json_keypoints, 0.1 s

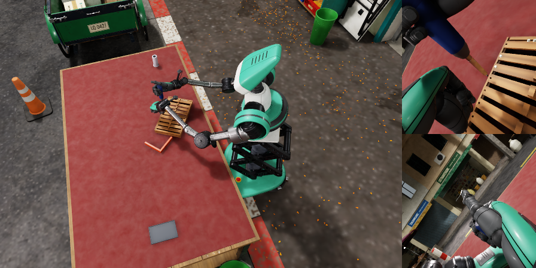R 686 18 246, 13 99 10, 99 -14 7, 0, tips 67 95 80, 22 46 81, 5 40 77, -11 36 71, -29 43 74. L 684 25 63, 0 0 -100, -79 61 0, 0, tips 21 -44 81, 17 -48 125, 7 -43 74, -10 -40 66, -22 -39 59. Base. Camera 129 1146 1579, 13 -55 -83, -98 -21 -2
{"right": {"points": [670.0, -99.9, 234.9, 676.2, 19.8, 245.8, 696.0, 17.0, 247.2], "thumb": [66.7, 94.6, 79.6], "index": [22.1, 45.7, 81.2], "middle": [5.0, 39.6, 77.2], "ring": [-11.5, 36.4, 70.5], "little": [-28.5, 42.9, 74.0]}, "left": {"points": [684.0, 25.4, 182.7, 676.2, 31.0, 62.7, 692.0, 18.8, 62.7], "thumb": [20.5, -44.2, 80.5], "index": [17.2, -47.9, 124.6], "middle": [6.7, -43.2, 74.2], "ring": [-10.0, -40.0, 66.0], "little": [-22.1, -39.1, 59.3]}, "base": [0.0, 0.0, 0.000]}

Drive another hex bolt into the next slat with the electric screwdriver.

{"right": {"points": [669.9, -100.0, 236.0, 676.1, 19.8, 246.3, 695.9, 17.0, 247.7], "thumb": [64.6, 96.0, 80.0], "index": [21.5, 45.8, 77.7], "middle": [5.1, 40.7, 71.8], "ring": [-11.5, 37.7, 67.3], "little": [-28.6, 42.7, 72.9]}, "left": {"points": [683.8, 25.4, 183.0, 675.9, 31.1, 62.9, 691.9, 18.7, 63.0], "thumb": [20.5, -44.3, 80.3], "index": [17.0, -48.6, 124.7], "middle": [6.7, -43.2, 74.3], "ring": [-10.0, -40.0, 66.1], "little": [-21.6, -39.1, 59.6]}, "base": [0.0, 0.1, 0.000]}
